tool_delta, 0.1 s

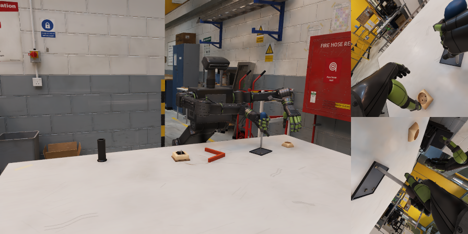R 495 336 1392, -12 27 -95, 98 16 -8, 0, tips 66 96 79, 21 37 82, 6 29 70, -11 27 66, -27 39 74. L 675 348 1484, 1 100 0, -9 0 100, 85, tips 15 3 125, 21 -97 125, 4 -97 125, -12 -98 122, -28 -97 106. Base. Camera 468, 0 19 98, 100 -1 0

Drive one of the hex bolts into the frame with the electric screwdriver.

R500504507500499500500t498500501i500499495m500502495r500501494l500501498 L500500500500500500501t500500500i500500500m500500500r500500500l500498500 B500500500
